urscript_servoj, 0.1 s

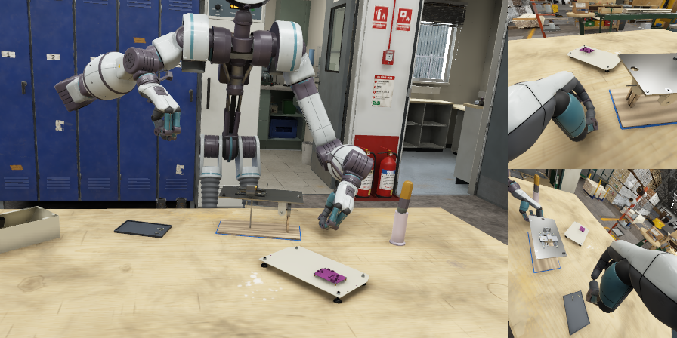R joints 41 62 -20 123 64 -73 11, 600 -301 273, 0 0 -100, 87 50 0, 0, tips 24 46 133, 27 71 136, 9 54 92. L joints 27 25 -9 98 49 -64 15, 672 192 18, -10 -51 -86, -99 9 6, 0, tips 25 -50 133, 28 -66 135, 9 -55 83. Torso joints 518. Base. Camera 1966 -312 532, -95 20 -24, 19 98 6
servoj([0.7136, 1.0735, -0.3440, 2.1532, 1.1121, -1.2673, 0.1904]) # right
rq_move(255) # right
set_thumb([0.024, 0.046, 0.133]) # right
set_index([0.027, 0.071, 0.136]) # right
set_middle([0.009, 0.054, 0.092]) # right
servoj([0.4661, 0.4347, -0.1641, 1.7048, 0.8479, -1.1157, 0.2674]) # left
rq_move(255) # left
set_thumb([0.025, -0.050, 0.133]) # left
set_index([0.028, -0.066, 0.135]) # left
set_middle([0.009, -0.055, 0.083]) # left
set_torso([0.518])
set_base([0.000, 0.000, 0.0000])

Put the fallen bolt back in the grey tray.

set_middle([0.009, 0.054, 0.093]) # right
servoj([0.4672, 0.4388, -0.1614, 1.7028, 0.8533, -1.1164, 0.2639]) # left
rq_move(254) # left
set_thumb([0.025, -0.053, 0.132]) # left
set_index([0.028, -0.064, 0.134]) # left
